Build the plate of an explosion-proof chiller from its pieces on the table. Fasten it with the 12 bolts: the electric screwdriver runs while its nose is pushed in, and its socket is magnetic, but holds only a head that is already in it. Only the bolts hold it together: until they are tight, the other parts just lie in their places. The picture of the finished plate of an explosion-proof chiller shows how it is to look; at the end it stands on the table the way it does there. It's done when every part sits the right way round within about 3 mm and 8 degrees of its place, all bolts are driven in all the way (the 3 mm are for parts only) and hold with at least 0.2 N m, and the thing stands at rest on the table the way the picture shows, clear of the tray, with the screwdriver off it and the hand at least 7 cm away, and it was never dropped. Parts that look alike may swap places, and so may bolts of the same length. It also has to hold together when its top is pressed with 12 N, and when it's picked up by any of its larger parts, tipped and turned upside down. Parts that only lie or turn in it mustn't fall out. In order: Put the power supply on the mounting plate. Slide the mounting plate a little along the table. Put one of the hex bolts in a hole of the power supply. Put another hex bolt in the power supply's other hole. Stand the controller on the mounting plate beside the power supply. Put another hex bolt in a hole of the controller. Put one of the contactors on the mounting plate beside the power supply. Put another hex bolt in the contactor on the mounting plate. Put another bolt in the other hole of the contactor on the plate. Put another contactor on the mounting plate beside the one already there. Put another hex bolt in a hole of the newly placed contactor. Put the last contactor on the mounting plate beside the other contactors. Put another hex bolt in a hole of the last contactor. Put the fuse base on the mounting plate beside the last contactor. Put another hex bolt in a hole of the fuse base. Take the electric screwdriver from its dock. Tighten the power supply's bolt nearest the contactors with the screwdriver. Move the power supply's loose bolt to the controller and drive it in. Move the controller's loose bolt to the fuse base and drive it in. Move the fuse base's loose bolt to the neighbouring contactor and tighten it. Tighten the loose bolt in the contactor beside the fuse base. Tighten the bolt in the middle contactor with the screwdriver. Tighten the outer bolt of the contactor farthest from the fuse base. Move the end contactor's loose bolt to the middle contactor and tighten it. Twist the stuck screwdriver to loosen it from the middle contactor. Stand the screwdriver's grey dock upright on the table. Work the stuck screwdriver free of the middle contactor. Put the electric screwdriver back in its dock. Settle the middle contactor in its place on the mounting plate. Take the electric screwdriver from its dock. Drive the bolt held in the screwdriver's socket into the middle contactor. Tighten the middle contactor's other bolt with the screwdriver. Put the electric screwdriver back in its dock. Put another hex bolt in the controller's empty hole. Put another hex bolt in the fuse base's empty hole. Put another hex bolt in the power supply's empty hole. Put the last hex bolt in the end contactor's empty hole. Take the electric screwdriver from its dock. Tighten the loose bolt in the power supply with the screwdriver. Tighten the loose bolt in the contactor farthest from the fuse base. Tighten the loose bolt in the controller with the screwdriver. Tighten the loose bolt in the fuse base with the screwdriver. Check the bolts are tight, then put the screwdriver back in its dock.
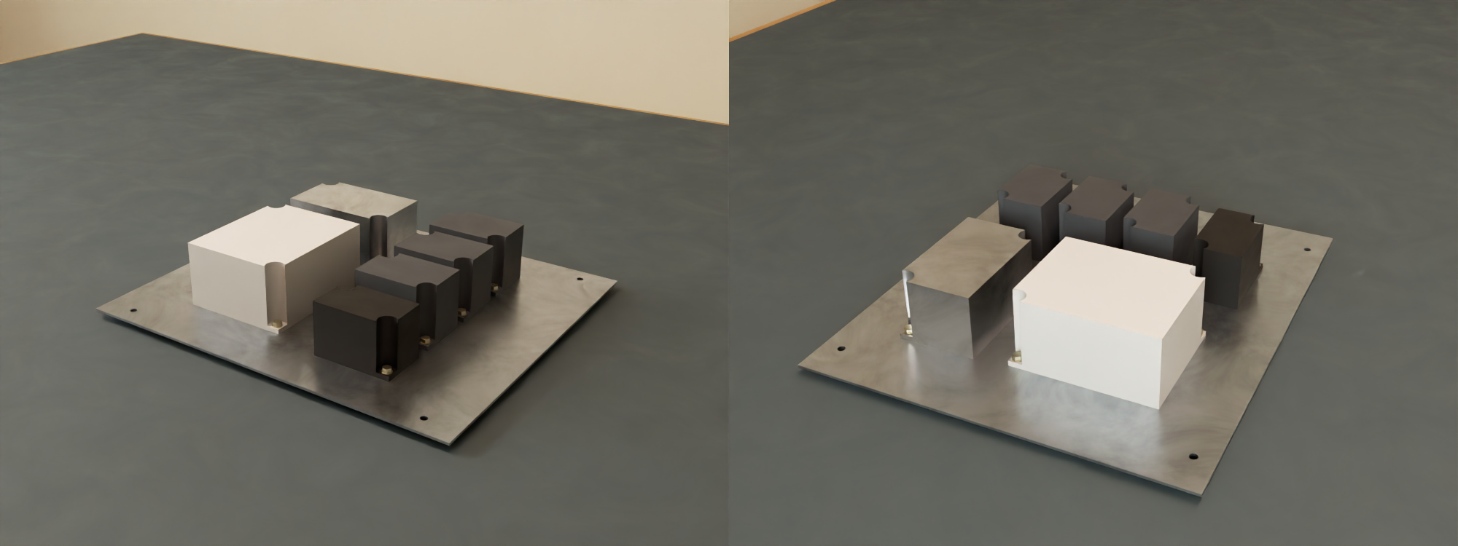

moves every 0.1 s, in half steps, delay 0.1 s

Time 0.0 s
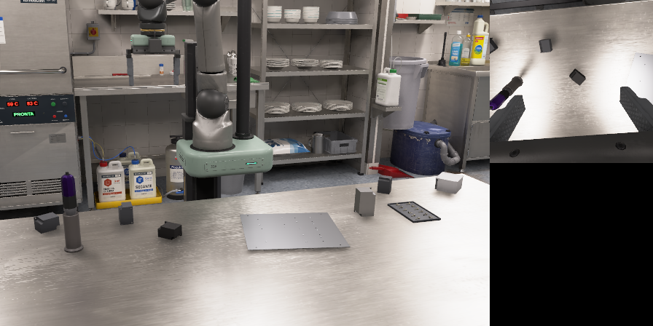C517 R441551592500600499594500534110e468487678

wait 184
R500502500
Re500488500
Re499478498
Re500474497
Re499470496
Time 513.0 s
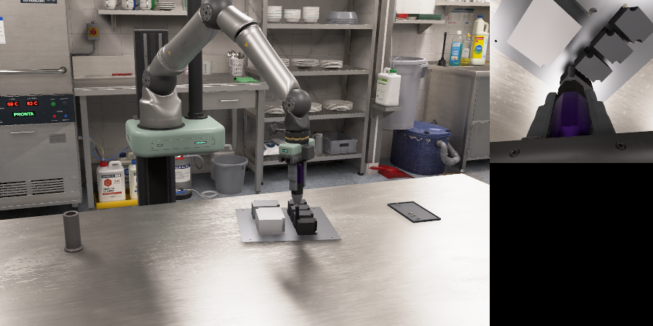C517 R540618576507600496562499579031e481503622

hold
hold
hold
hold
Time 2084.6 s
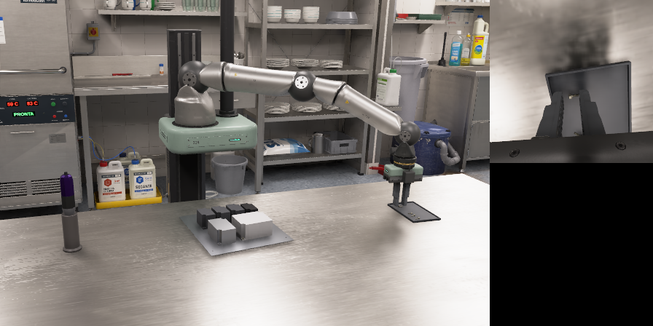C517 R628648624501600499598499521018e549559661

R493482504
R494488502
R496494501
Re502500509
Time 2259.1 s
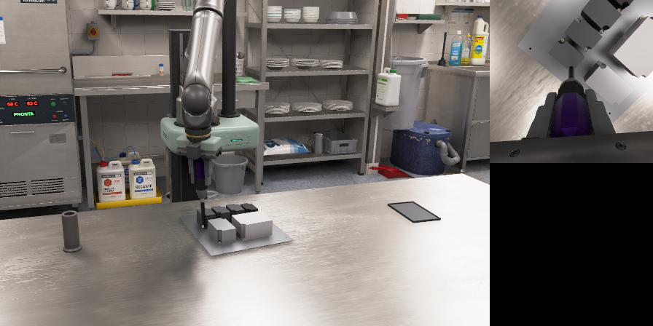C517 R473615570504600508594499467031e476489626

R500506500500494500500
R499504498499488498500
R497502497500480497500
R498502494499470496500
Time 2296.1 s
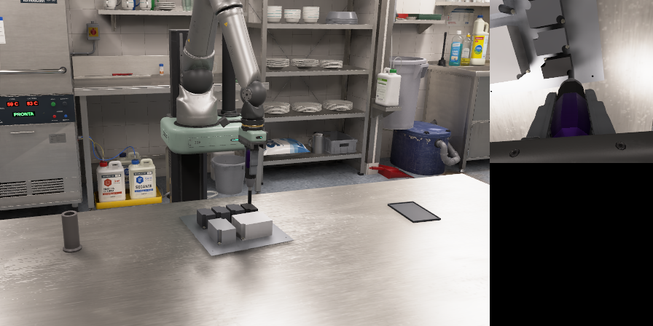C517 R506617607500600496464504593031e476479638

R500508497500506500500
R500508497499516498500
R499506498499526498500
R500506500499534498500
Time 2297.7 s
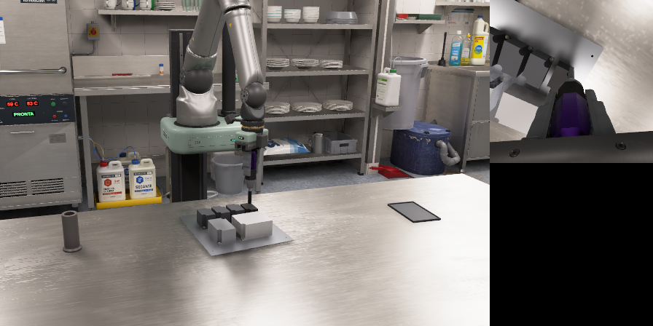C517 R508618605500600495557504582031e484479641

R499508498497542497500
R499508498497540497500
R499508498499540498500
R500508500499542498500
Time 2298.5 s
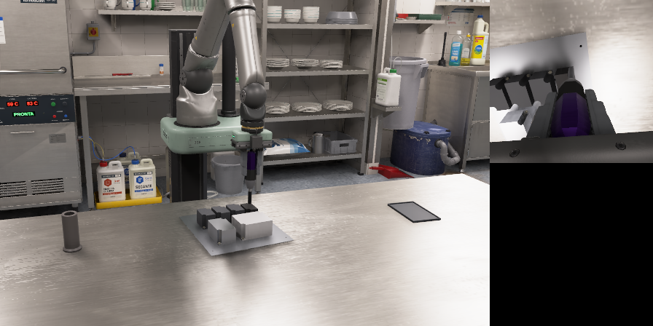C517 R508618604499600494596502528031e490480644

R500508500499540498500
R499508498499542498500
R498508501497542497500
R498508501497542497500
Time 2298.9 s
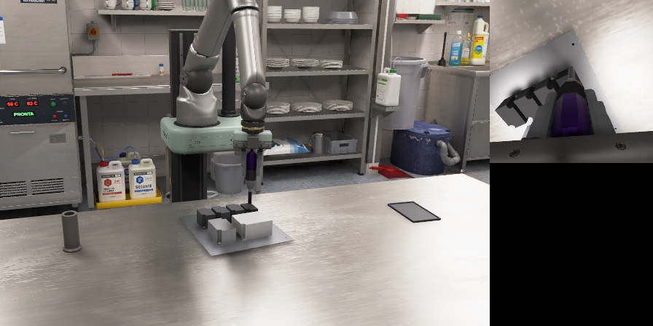C517 R508618603499600494600502501031e492480645

R500508500499540498500
R500508500499536498500
R500508500499526498500
R499508498500514500500
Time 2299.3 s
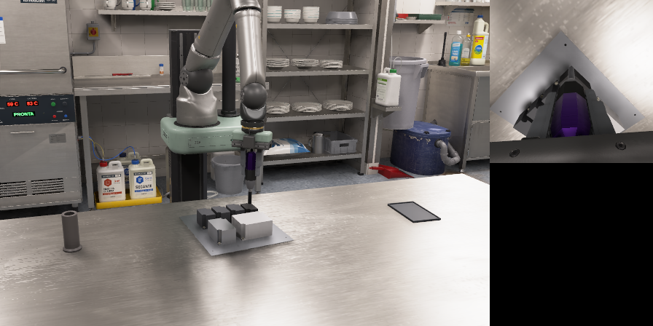C517 R508618603498600493596500473031e494480647

hold
hold
hold
hold
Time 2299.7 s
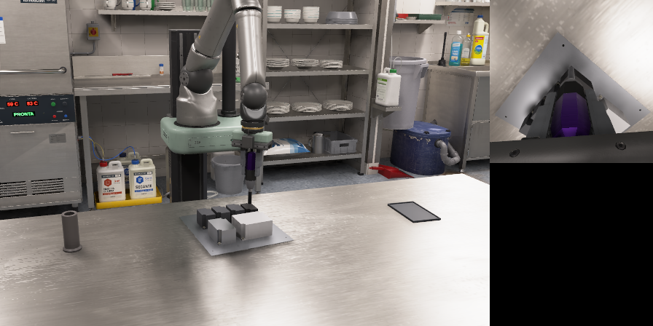C517 R507618602498600494594500467031e495480647

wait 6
R498506501
R498502501
R498496501
R500492500e505498512
R500492500
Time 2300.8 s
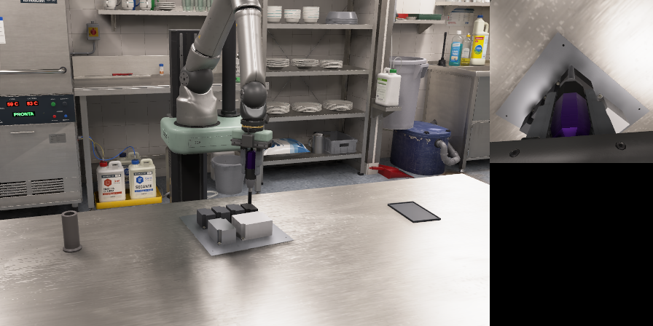C517 R507617603498600494594499467031e495480648

R500490500
R500490500
hold
hold
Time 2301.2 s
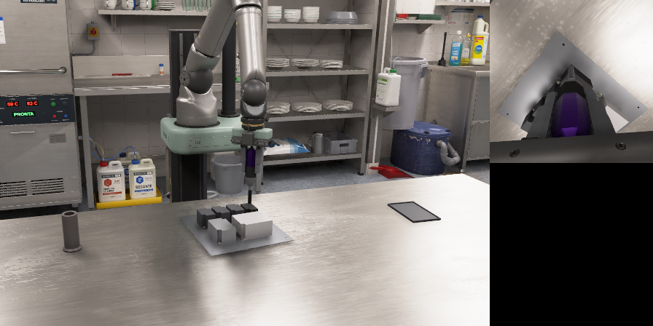C517 R508616602498600493594500467031e495479649

hold
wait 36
R500496500
R500488503
R501478504
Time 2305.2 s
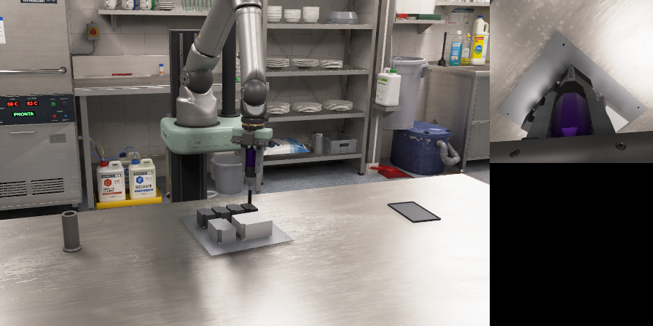C517 R508616603498600494594500467031e495479650

R502466506
R500456506
R490456503497500500500
R479464497
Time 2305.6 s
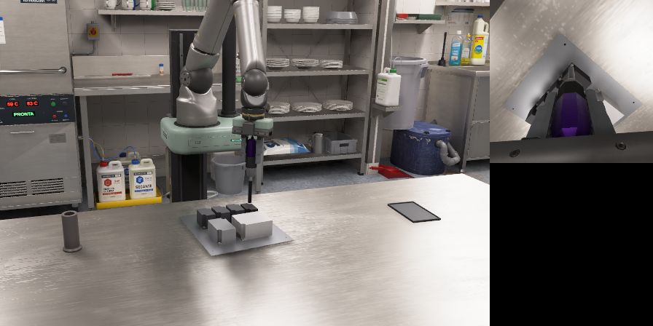C517 R507608604498600493594500467031e492475655

R471480490496500501500
R466492487494500502500
R468500490495500504500
R478502492
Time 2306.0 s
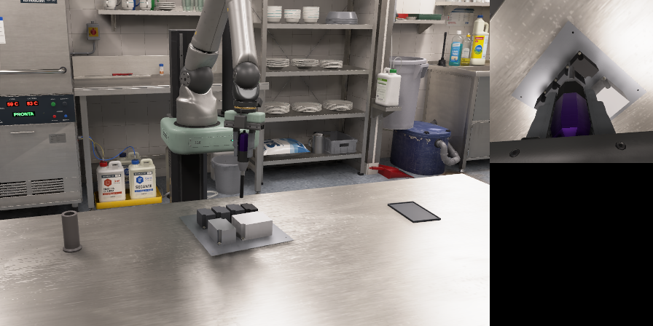C517 R501604602497599489594499467031e487472659

R489500496498500501500
hold
hold
hold
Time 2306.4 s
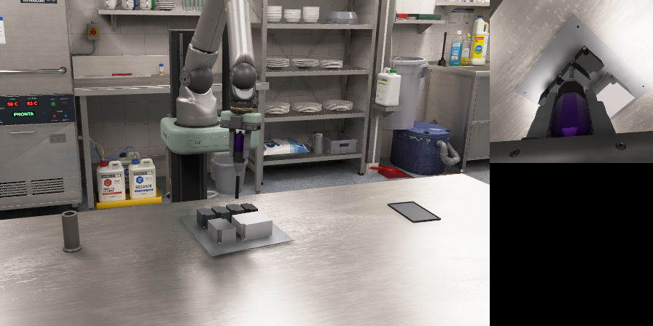C517 R499604601496599489594500467031e487472658

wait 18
R500502500
R500512500502500499500
R500522497503500497500
R499532493504500499500
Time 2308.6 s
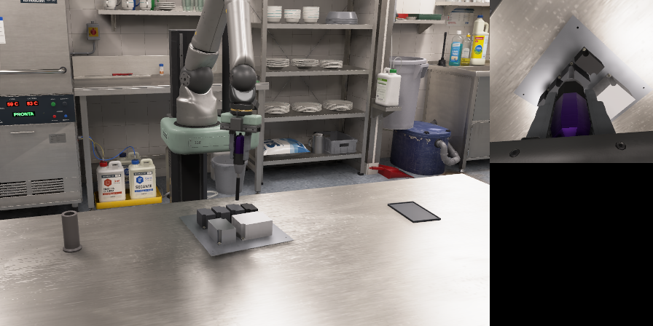C517 R499607601497599489594500467031e488473657

R499538493
R499536493
R500526494
R500516497
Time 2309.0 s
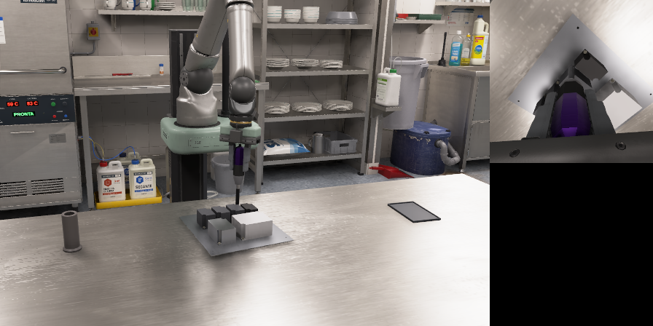C517 R499615599497600491594500467031e491477649

R499510498
R499506498
R499504498500498500500
R500504500500494500500
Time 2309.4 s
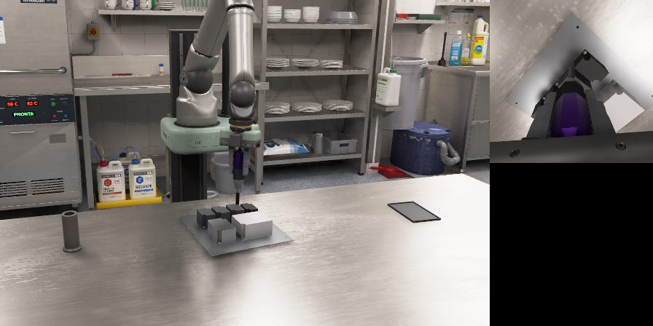C517 R499617599497600491594500467031e491479647

R498504501500488500500
R498502501500480500500
R498502501501474502500
R497502500500472503500
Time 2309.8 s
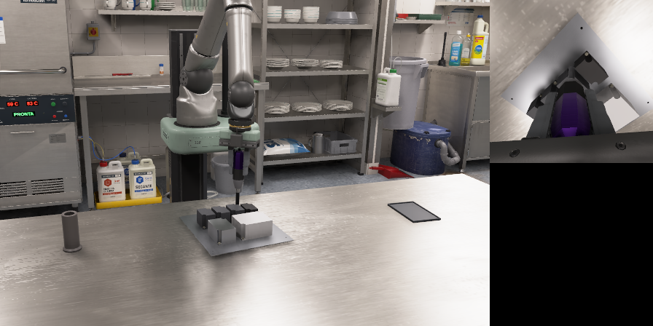C517 R499617599498600491598500478031e490479646

R496502501500474503500
R496502498501474502500
R497504497501472502500
R500504497500472503500
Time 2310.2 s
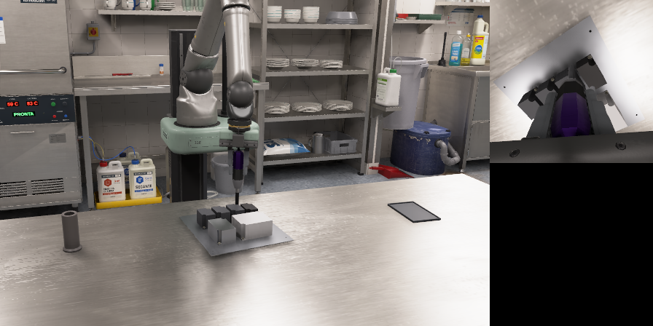C517 R498617599499600491600501499031e488478645

R502502499500474503500
R503502500500474503500
R503502500500472503500
R503502500500472500500
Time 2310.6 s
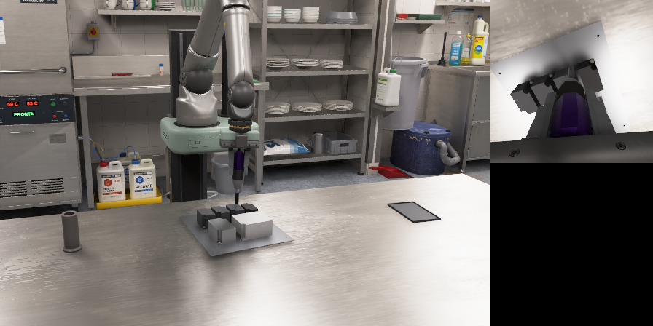C517 R499617600498600492598504519031e487479644

R501502502500472500500
R500502503500472500500
R500502503500474500500
R500502503501476502500
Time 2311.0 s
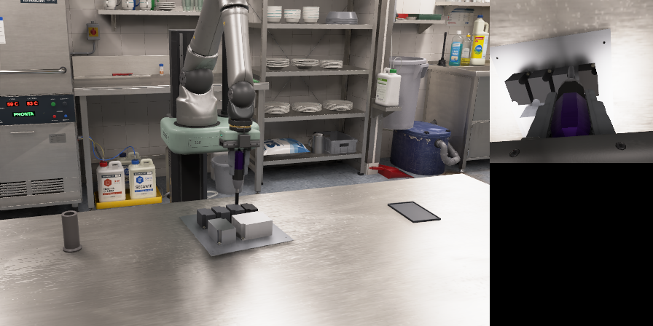C517 R499617601498600491591505542031e485478644

R500502500503480500500
R499504498503488500500
hold
R500504500500498500500
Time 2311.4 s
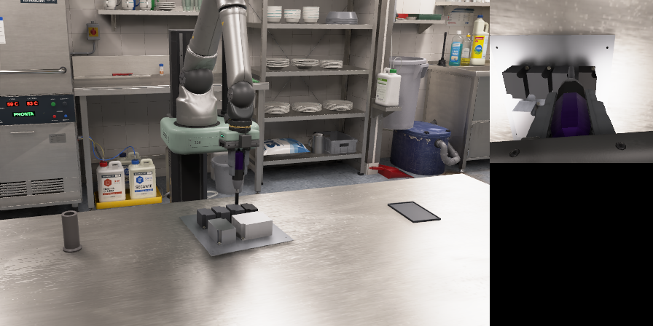C517 R499617601499600492586505550031e484478643

hold
hold
hold
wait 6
R500502500499506498500
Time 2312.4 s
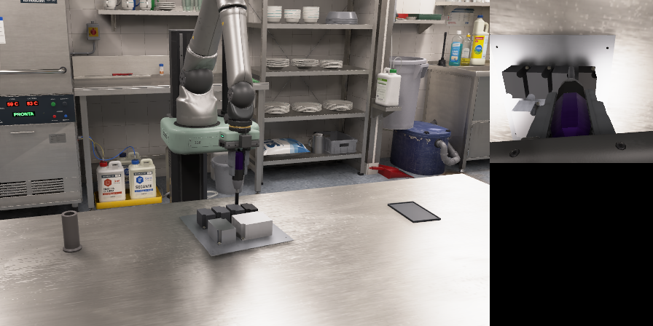C517 R499617601499600492586505551031e484478643

R500502500499520498500
R501500502500534497500
R500498500499546496500
R501498502499546496500
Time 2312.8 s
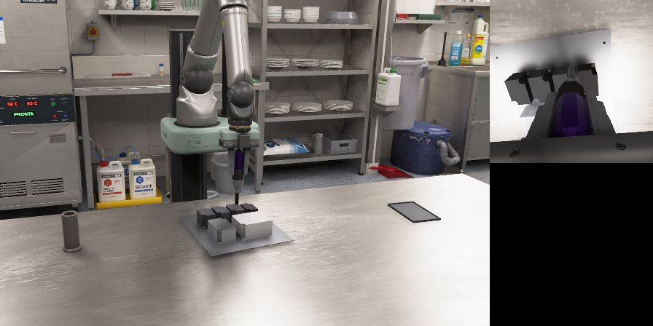C517 R499617600498600492594504534031e485478643

R501500502499530498500
R501502502500514500500
R498502501500510497500
R498502501500512497500
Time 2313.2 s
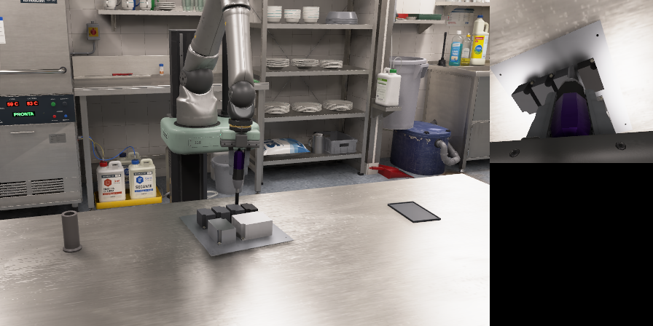C517 R499617600498600491599503514031e487478645

R500502503502518499500
R500504503500522500500
R498504501502522499500
R497502500502522499500
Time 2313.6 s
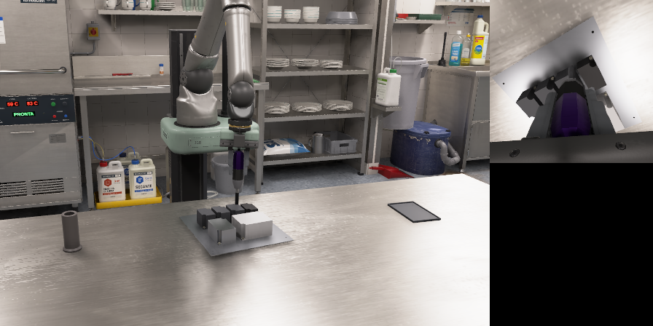C517 R498617600498599490600502499031e488478645

R499500498502522499500
R499500498500522500500
R502500499500524500500
R502500499499524498500
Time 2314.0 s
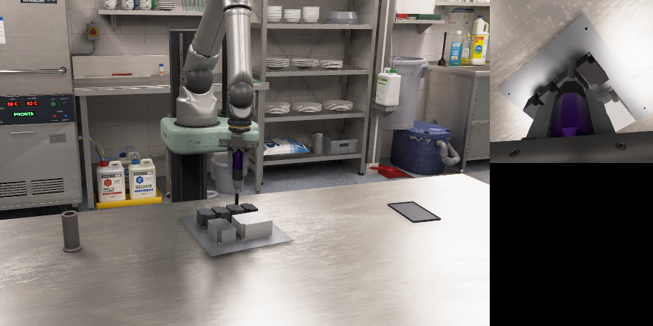C517 R498617599498600491598501482031e489479645

R503500500499522498500
R503500500499522498500
R504500502499524498500
R503500503499522496500
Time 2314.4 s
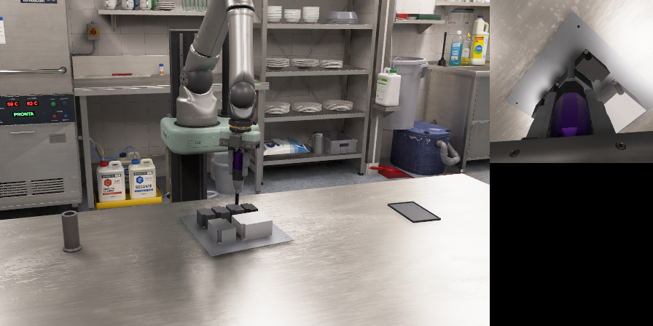C517 R498617599496600491594500465031e492479646

R501500502499522496500
R500500503500522497500
R498500501500520497500
R498500501500516497500
